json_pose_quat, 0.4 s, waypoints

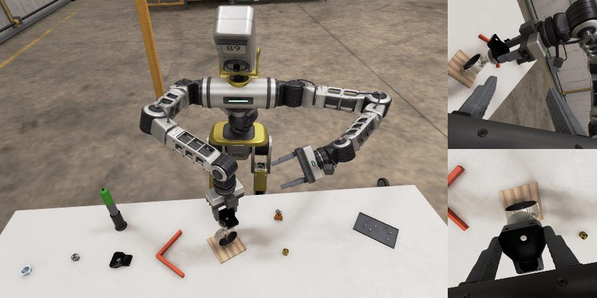R 499 -28 208, 0 0 -100, -55 83 -1, 58. L 425 144 319, 21 -91 -35, -54 -41 74, 70. Base. Camera 1024 25 944, -75 -7 -65, -7 100 -3
{"right": {"position": [0.499, -0.028, 0.208], "rotation": [0.002, -0.288, 0.958, -0.003], "gripper": 0.058}, "left": {"position": [0.425, 0.144, 0.319], "rotation": [0.515, 0.802, -0.178, 0.243], "gripper": 0.070}, "base": [0.000, 0.000, 0.000]}

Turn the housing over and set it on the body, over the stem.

{"right": {"position": [0.496, -0.031, 0.207], "rotation": [0.001, -0.304, 0.953, 0.000], "gripper": 0.048}, "left": {"gripper": 0.071}}
